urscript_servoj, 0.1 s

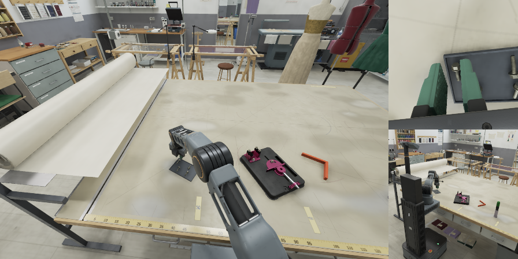R joints -31 63 58 -4 51 -122, 606 310 814, 15 2 -99, -42 -90 -8, 19. Torso joints 465. Base. Camera 25 175 1502, 76 7 -64, 9 -100 0
servoj([-0.5333, 1.0920, 1.0176, -0.0776, 0.8928, -2.1225])
rq_move(202)
set_torso([0.465])
set_base([0.000, 0.000, 0.0000])

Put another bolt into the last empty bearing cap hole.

servoj([-0.5353, 1.1151, 0.9969, -0.0820, 0.8826, -2.1263])
set_base([0.000, 0.000, 0.0003])
